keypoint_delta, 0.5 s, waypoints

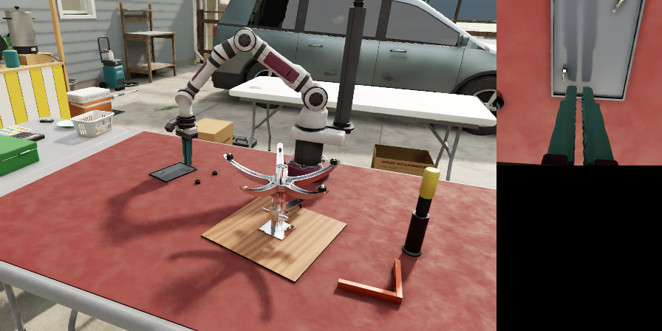R -211 527 1226, 0 100 0, -76 0 65, 6. Camera 557, 1 40 92, 100 -3 0

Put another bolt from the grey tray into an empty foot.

R410479448528497509535497527
